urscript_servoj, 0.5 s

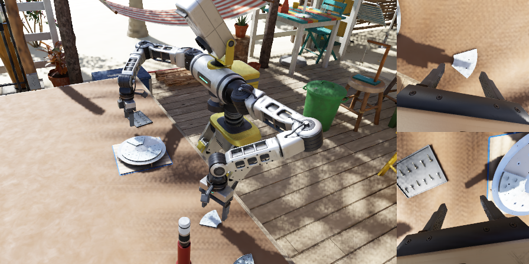R joints 88 59 -100 116 -96 80 -123, 389 -240 84, 1 -1 -100, -1 100 -1, 78. L joints 60 100 -82 123 -98 69 -133, 275 425 55, 0 1 -100, 37 -93 -1, 80. Torso joints 358. Base. Camera 682 1039 873, -39 -73 -55, -89 45 4
servoj([1.5413, 1.0308, -1.7420, 2.0293, -1.6832, 1.4031, -2.1458]) # right
rq_move(75) # right
servoj([1.0426, 1.7398, -1.4319, 2.1415, -1.7122, 1.2076, -2.3260]) # left
rq_move(69) # left
set_torso([0.358])
set_base([0.000, 0.000, 0.0000])

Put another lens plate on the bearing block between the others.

servoj([1.0176, 1.7097, -1.4531, 2.1164, -1.7420, 1.1696, -2.3177]) # left
set_base([0.000, 0.000, -0.0001])
